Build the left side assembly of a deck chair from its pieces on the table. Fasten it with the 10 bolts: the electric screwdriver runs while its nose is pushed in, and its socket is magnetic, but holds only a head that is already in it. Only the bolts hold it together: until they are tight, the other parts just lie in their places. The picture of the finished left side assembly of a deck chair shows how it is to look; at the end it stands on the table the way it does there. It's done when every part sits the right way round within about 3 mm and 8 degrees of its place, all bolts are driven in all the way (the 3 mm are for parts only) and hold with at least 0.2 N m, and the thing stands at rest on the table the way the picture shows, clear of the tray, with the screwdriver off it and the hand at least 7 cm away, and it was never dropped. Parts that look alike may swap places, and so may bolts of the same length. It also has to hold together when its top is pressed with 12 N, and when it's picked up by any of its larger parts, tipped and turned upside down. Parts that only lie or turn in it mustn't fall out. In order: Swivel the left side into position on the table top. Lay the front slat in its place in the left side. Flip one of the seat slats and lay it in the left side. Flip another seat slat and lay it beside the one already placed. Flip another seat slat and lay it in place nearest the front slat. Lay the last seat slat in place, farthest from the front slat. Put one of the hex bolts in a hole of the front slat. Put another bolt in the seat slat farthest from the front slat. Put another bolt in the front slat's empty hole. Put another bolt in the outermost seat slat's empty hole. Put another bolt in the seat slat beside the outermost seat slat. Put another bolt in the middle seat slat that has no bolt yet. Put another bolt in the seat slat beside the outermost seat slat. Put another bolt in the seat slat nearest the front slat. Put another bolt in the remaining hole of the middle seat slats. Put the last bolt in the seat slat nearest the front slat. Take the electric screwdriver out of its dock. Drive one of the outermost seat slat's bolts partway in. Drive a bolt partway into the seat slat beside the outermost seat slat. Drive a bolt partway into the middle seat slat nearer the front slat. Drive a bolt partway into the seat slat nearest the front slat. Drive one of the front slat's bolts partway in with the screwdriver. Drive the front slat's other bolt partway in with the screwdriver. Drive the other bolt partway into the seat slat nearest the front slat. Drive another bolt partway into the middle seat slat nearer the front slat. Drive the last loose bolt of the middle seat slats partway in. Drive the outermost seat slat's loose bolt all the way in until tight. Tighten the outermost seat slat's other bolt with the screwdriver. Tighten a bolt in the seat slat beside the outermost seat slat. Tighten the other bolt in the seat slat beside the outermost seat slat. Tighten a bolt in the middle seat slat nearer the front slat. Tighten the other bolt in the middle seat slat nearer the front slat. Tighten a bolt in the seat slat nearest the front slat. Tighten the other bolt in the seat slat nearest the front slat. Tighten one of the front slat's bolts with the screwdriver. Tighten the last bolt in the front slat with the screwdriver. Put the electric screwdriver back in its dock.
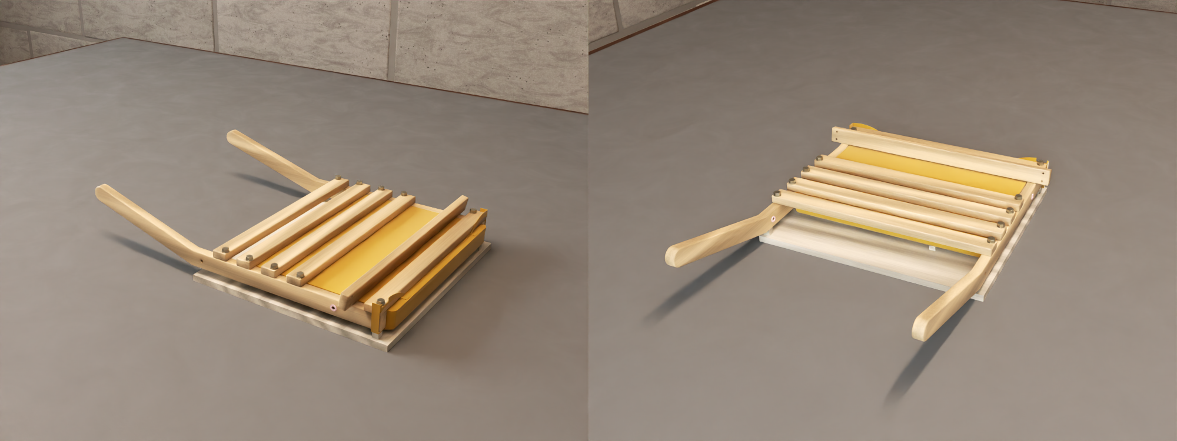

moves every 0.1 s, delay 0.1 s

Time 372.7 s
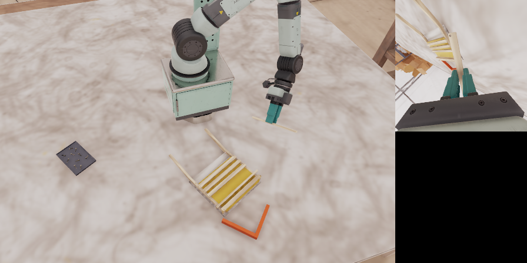C552 R568715424473572436569560540013e561597486

R485502485510489506500
R485502485509490506500
R484502485510489506500
R482502485510487505500
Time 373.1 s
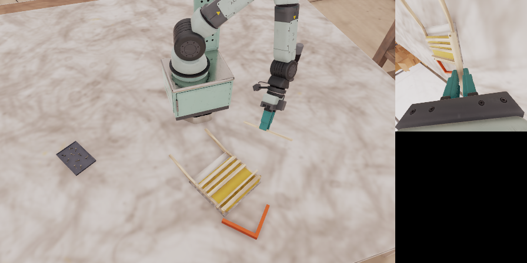C552 R561716417476579444554559560013e558593476

R481503484510486505500
R482504484510487505500
R480504483510486505500
R481504484510486505500
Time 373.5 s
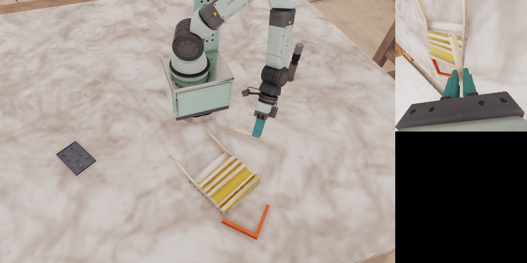C552 R554717411480585451538552576013e555591469

R482504486509487504500
R483504487508488503500
R481504487509487503500
R480504487509486503500
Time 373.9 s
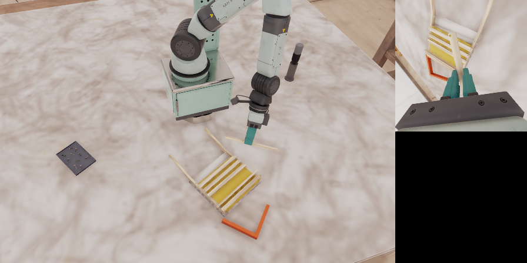C552 R545719404484591461516541590013e550590455

R479505486509485503500
R480505487509485502500
R482506488508486501500e472497465
R482507490508486502500e467498463
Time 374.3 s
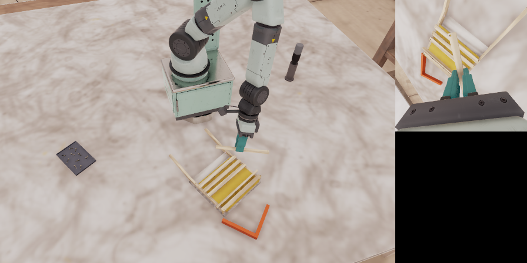C552 R537721399487594470495530595013e544589445

R481507490508486502500
R482507490508485501500
R480509491509484500500
R480510492508484499500
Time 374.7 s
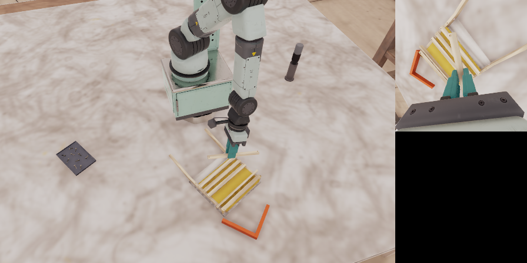C552 R528725394491598480471516594013e522589424

R479510492508484499500
R479510494508484499500
R480509494508484499500
R480511494507483498500
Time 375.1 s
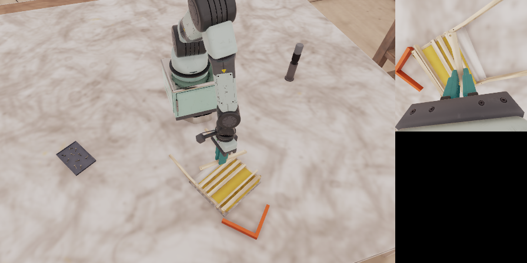C552 R520729391496599490451507587013e506592414

R482515494507484497500
R486519495505488498500
R493522497502493499500
R497519499
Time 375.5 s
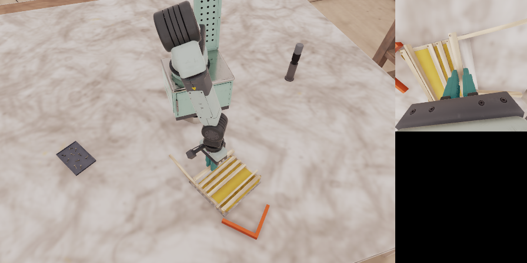C552 R513736389500600500432500574013e487603404

R499509500
hold
hold
hold
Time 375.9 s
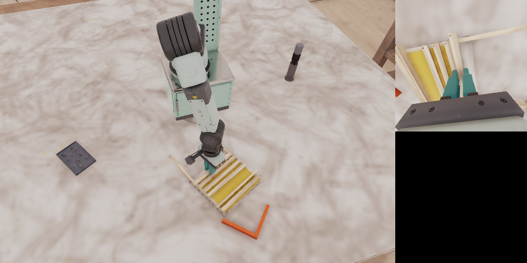C552 R512740388500600500432501573013e489604403

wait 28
R500502505
R499505512
R499506512
R499505508501500501500
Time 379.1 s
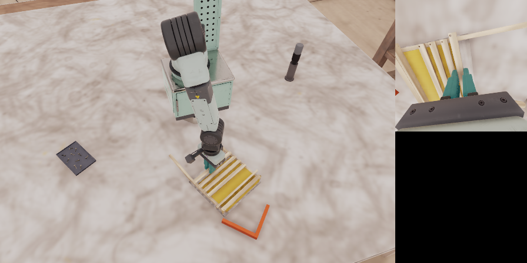C552 R512741391500600500432500573013e493604403

R499505504
R500504501500500500500
R500504500
R500504500
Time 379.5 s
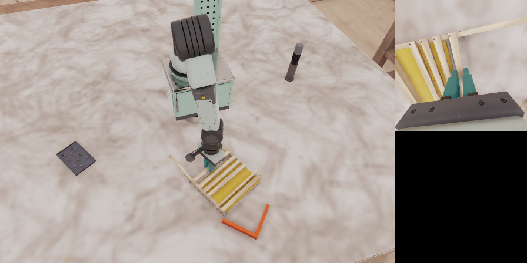C552 R512743393500600500432500573013e497605403

hold
hold
hold
hold
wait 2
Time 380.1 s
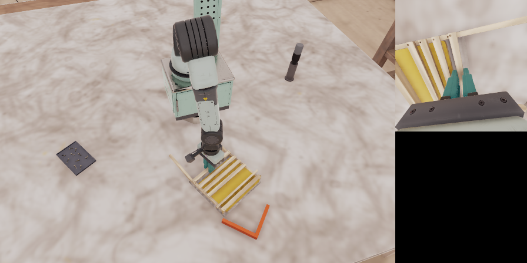C552 R512744393500600500432500573013e499605402

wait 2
R500500500500500500515
R501500500500500500503
hold
R500500500
R499498500500500500504
R499492499
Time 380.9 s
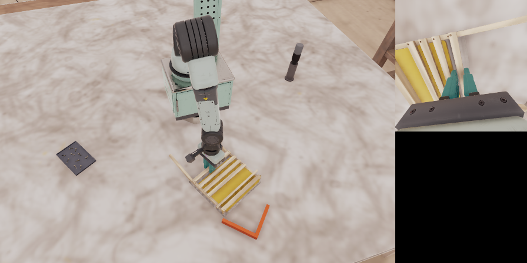C552 R512744393500600500432500573016e499605402

R497487497500500500518
R494484495
R493486495
R495493497
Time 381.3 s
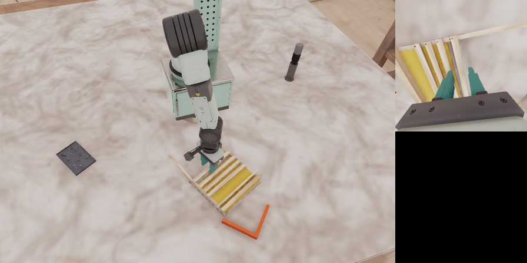C552 R510739392500600500432500573034e491602404

R499499500
R500500500
hold
hold
hold
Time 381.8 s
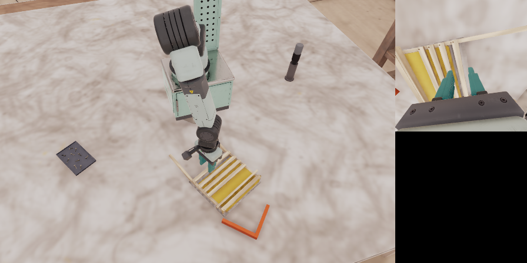C552 R509737391500600500432500573034e487601405

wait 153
R497495499500501500500
R490486496499504499500
R478481492498508498503
R465483489497513497500
R455486488496516496494
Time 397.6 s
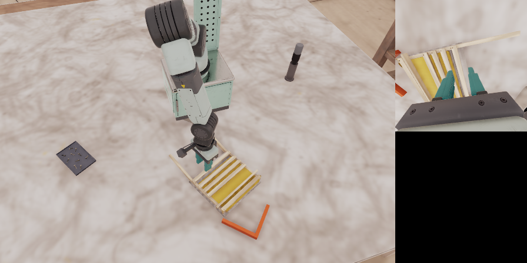C552 R504732389501600499437502577036e481597409

R450487489496517496500
R452489492497517496500
R458493493498515496500
R465495495498512497500
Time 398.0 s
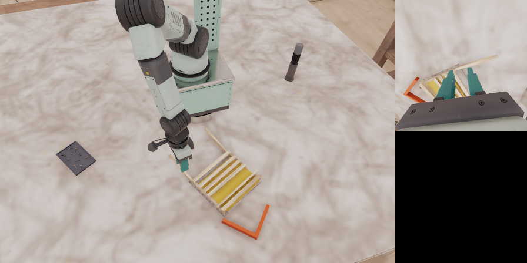C552 R484726385506600492458510590030e462594418

R471496497498510498500
R467496498498511497496
R458496499498513495500
R456497500498514495500
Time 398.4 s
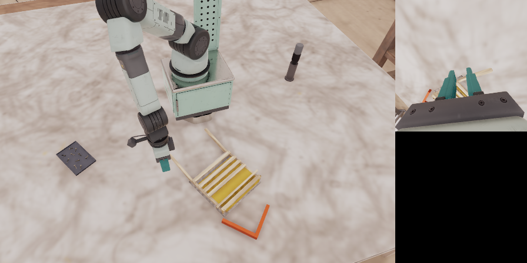C552 R467724383510599487478514596026e444595429

R460499500498513496500
R467501500498511496500
R469501500499510496500
R465501501499512496496
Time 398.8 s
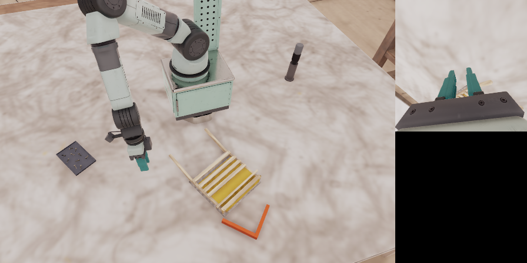C552 R451724383513598483496518598026e434598437

R457502503498514495500
R456504505498514494500
R463504505499512495500
R467503504499511495500
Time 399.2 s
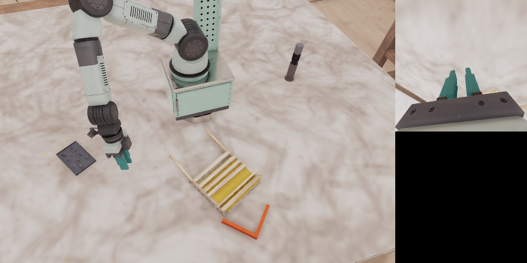C552 R434725384517596478517519597022e422605449

R468503505499511495500
R465505506499512495497
R458507507499515493500
R461507506500514493500
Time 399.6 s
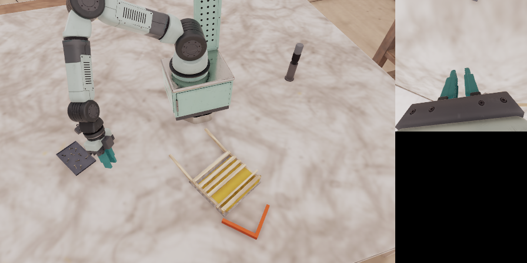C552 R419726386520594473535518592019e413613459

R469506506500511495500
R472507507500510495497
R467509508500512494500
R462512509500514492500
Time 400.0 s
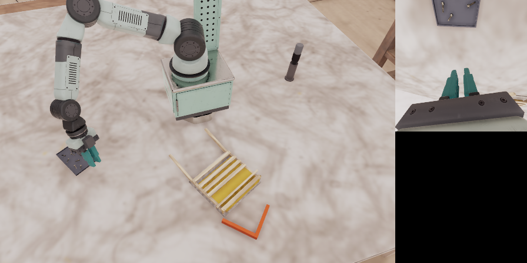C552 R404729389524592469553514584016e408622466

R462515511500515491500
R462517513500515491497e489534516
R463518513500515491507
R472520511500512493500
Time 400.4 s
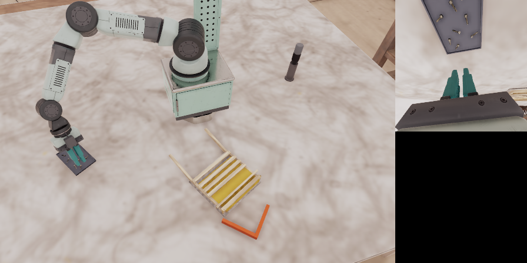C552 R387736394529589464572506570013e402636473

R483524507500507496500
R493521503500503498500
R498510501
hold
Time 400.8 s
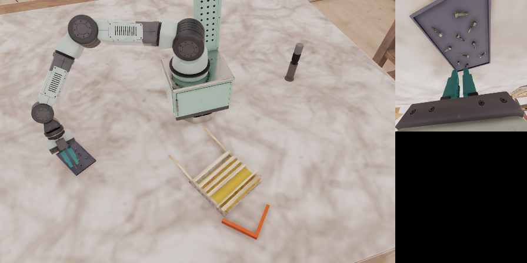C552 R379745397531586460580499561013e400647474

hold
hold
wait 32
R500501500
R500505500
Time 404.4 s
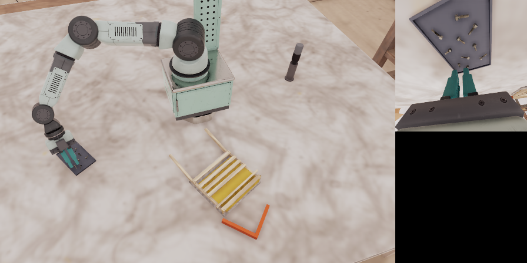C552 R378745397531586460580500561013e400647474

R499508500500501500500
R498507500
R499506500
R500505500
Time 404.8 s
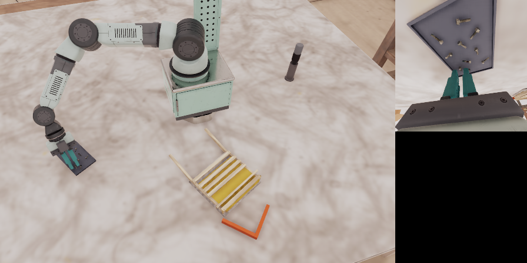C552 R378748397530586460580500560013e400650473

R500504499
hold
R500500500
hold
hold
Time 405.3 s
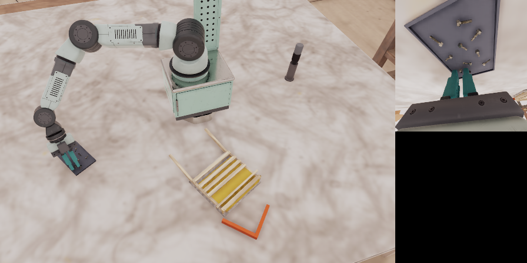C552 R378749397530586460580500560013e400651473

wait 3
R500500500500500500496
hold
R500500500500500500496
R500500500500500500497
hold
hold
R500500500500500500504
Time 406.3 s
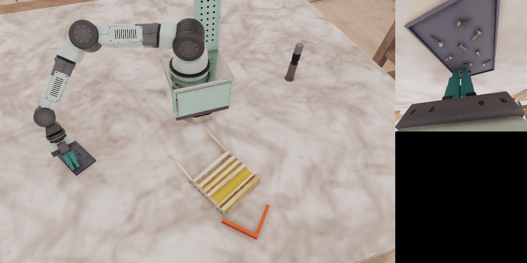C552 R378749397530586460580500560009e400651473

R500500500500500500504
hold
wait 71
R500493500
R501482500501500500500
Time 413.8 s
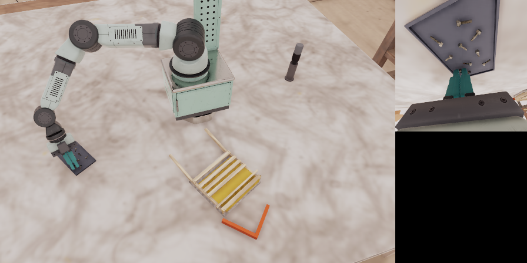C552 R378749397530586460580500560006e400651473

R509477499504502499500
R522479497508506495500
R532486494511509493500
R536492492513509493500
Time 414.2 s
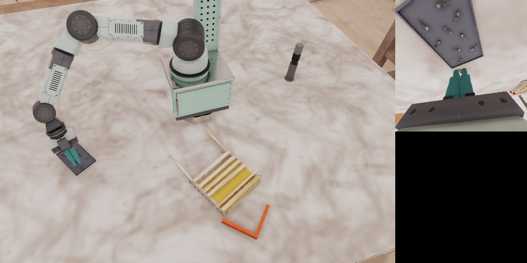C552 R386740396532589466584489552006e402638470

R538495491514509493500
R536497491514510493500
R535497492514510494500
R536497492515509494500
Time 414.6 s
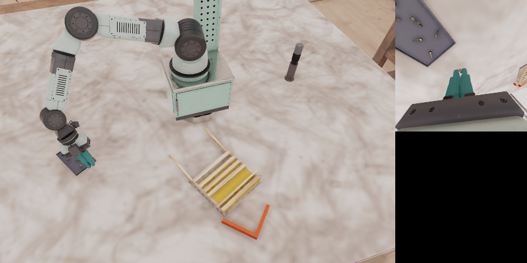C552 R403738392537591481589471535006e407629457

R536497493515510494500
R537498493514510495500
R536498492514510496500e513493473
R536497491515510496500
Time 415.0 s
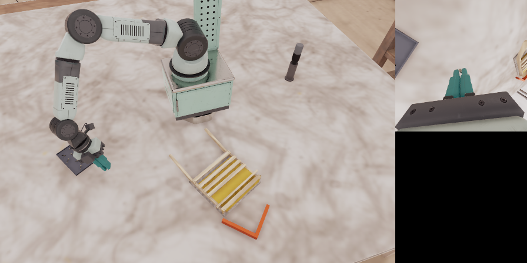C552 R419737388542591495590459513006e413624444

R535497492515509496500
R536498491515509497500
R535498492515510498500
R534498492515510498500
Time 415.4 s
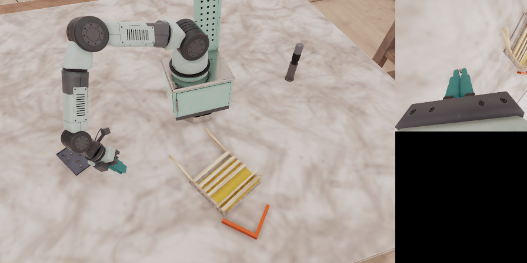C552 R433736385546589508589455492006e419623434

R535498492515509498500
R535498492515509498500
R536497492515509499500
R537498492516508500500
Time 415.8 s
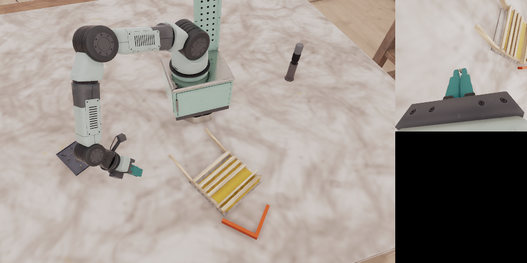C552 R448735382550584521585457469006e427623422

R537498492516508500500
R536498493516509500500
R536498494516509501500
R536498493516508501500e520510481
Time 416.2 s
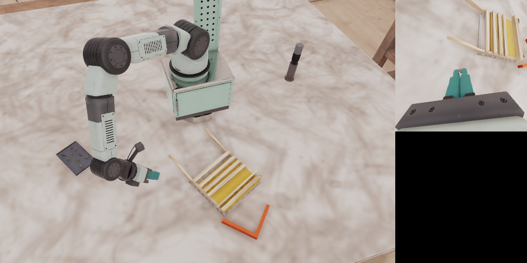C552 R464734379553578534580468449006e437625412

R536498492516508501500
R534497492516508502500
R536497492516507503500
R536498491516507503500
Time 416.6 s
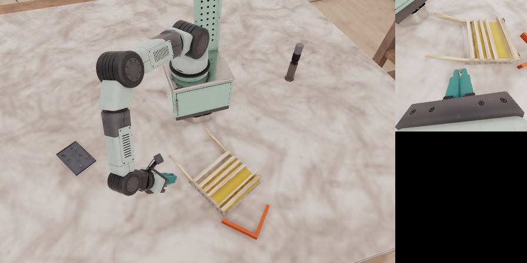C552 R480733375556569546573486433006e447630403

R529504493513506502500
R519515496508503501500
R508517499504501500500
R503509500
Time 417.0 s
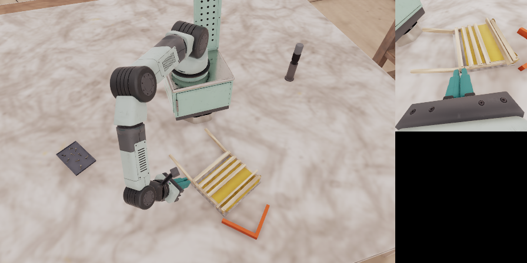C552 R491736373557562554569500428006e456637396

hold
hold
hold
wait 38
R502501501
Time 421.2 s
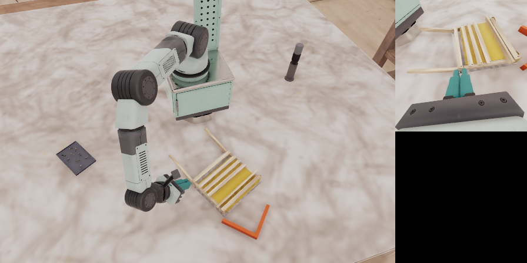C552 R491738373557562554569500427006e456640395

R509502507
R514503512
R510505510
R506507506
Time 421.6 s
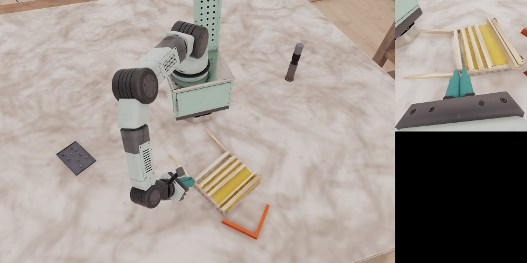C552 R495739376557562554569500427006e457638395

R502507502
R500506500
R500504500
R500502500
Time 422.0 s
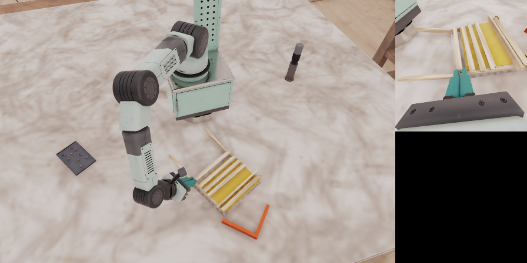C552 R496742377557562554569500427006e457640395

R500502500
R500502500
R500502500
R500502500
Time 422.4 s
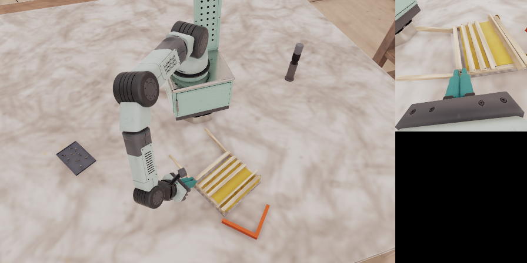C552 R496743377557562554569500427006e457641395

hold
hold
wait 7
R500501500
hold
